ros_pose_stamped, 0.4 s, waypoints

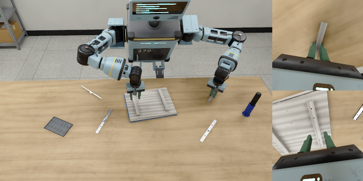R 451 -132 841, 1 -1 -100, 15 -99 1, 41. L 389 417 778, 0 0 -100, -62 -79 0, 14. Base. Camera 1352 -167 1871, -68 3 -73, 4 100 0
right_pose: {position: {x: 0.4508, y: -0.1316, z: 0.8414}, orientation: {x: 0.997, y: 0.076, z: 0.003, w: 0.005}}
right_gripper: {position: 0.0407}
left_pose: {position: {x: 0.3894, y: 0.4175, z: 0.7777}, orientation: {x: -0.946, y: 0.325, z: -0.001, w: 0.000}}
left_gripper: {position: 0.0143}
base: {forward: 0.0000, left: 0.0000, turn_left: 0.000}

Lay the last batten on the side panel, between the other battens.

right_pose: {position: {x: 0.4511, y: -0.1273, z: 0.8474}, orientation: {x: 0.997, y: 0.072, z: 0.001, w: -0.022}}
right_gripper: {position: 0.0447}
left_pose: {position: {x: 0.3893, y: 0.4166, z: 0.7857}, orientation: {x: -0.945, y: 0.328, z: -0.002, w: 0.001}}
left_gripper: {position: 0.0000}
base: {forward: 0.0000, left: -0.0005, turn_left: 0.000}
